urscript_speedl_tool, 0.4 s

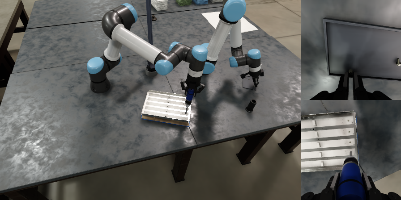R 234 842 813, -1 100 -1, 96 1 -28, 38. L 794 1046 1106, 37 93 -6, 17 0 99, 7. Camera 1076, 0 74 67, 100 0 0

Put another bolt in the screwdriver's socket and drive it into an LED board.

speedl(in_tool([0.000, -0.003, 0.001, 0.00, 0.00, 0.00]), a=5) # right
rq_move(254) # right
speedl(in_tool([0.000, 0.000, 0.000, 0.00, 0.00, 0.00]), a=5) # left
rq_move(230) # left
